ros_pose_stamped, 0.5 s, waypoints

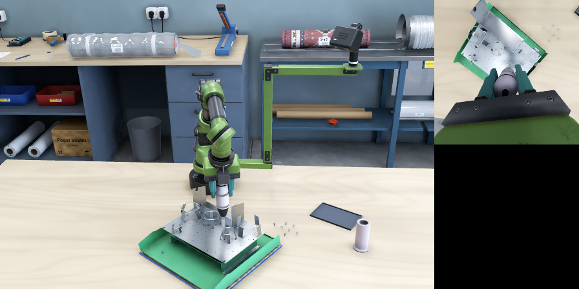R 437 97 233, -31 -6 -95, -23 97 1, 38. Camera 1553 246 907, -90 -13 -42, -12 99 -4
pose: {position: {x: 0.4369, y: 0.0973, z: 0.2329}, orientation: {x: 0.113, y: -0.980, z: 0.012, w: 0.162}}
gripper: {position: 0.0379}

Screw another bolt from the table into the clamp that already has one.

pose: {position: {x: 0.4369, y: 0.0974, z: 0.2276}, orientation: {x: 0.113, y: -0.980, z: 0.013, w: 0.161}}
gripper: {position: 0.0283}
